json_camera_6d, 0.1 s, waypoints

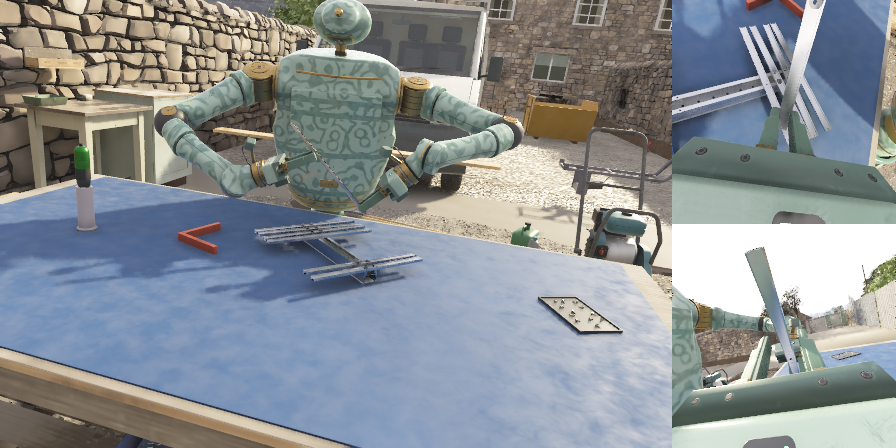R -60 -171 1247, 94 -30 -14, -3 33 -94, 38. L 71 -46 1284, -78 59 22, 2 -32 95, 14. Base. Camera 457, 9 -95 -31
{"right": {"position": [-0.060, -0.171, 1.247], "rotation": [-0.328, -0.896, -0.298, -0.033, 0.326, -0.945], "gripper": 0.038}, "left": {"position": [0.071, -0.046, 1.284], "rotation": [-0.627, -0.743, -0.234, 0.025, -0.320, 0.947], "gripper": 0.014}, "base": [0.000, 0.000, 0.000]}

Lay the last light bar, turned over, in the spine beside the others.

{"right": {"position": [-0.070, -0.166, 1.248], "rotation": [-0.328, -0.894, -0.305, -0.028, 0.331, -0.943], "gripper": 0.038}, "left": {"position": [0.076, -0.050, 1.283], "rotation": [-0.628, -0.742, -0.234, 0.022, -0.317, 0.948], "gripper": 0.000}, "base": [0.000, 0.001, -0.001]}
